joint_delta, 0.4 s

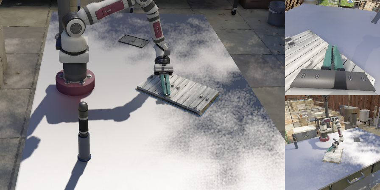R joints -15 64 98 -92 83 -42, 388 -116 36, 1 -91 -42, -100 0 -1, 6. Camera 69 -1439 925, 13 82 -56, 99 -12 7

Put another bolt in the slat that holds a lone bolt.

R500505497500499502494
